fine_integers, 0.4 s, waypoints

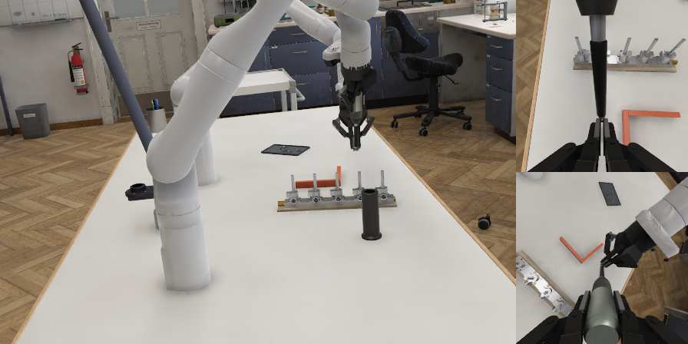R 514 68 266, 6 51 -86, 76 53 37, 32. L 528 183 120, -6 -52 -85, -99 14 -1, 3. Camera 217 -1520 623, 1 95 -31, 99 -4 -10
51397,6816,26592,-12272,-26018,-7525,3192,52762,18293,11968,17665,-20311,5065,260

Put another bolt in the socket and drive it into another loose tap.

51242,7071,26424,-12269,-26025,-7561,2211,52763,18300,11976,17662,-20311,5064,0
